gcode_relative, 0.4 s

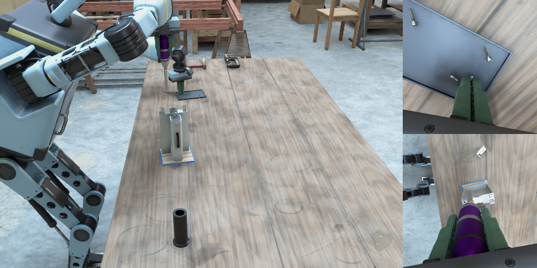R 452 5 392, 0 1 -100, 98 17 0, 32. L 495 517 15, 1 0 -100, -91 -42 -1, 2. Base. Camera 533 -1383 831, 3 87 -49, 100 -4 -1

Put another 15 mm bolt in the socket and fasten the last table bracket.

T1 G91 G1 X0.0 Y0.0 Z0.0 A0.0 B0.0 C0.0 S0.3
T2 G91 G1 X0.0 Y-1.1 Z11.4 A0.0 B0.0 C0.0 S4.9
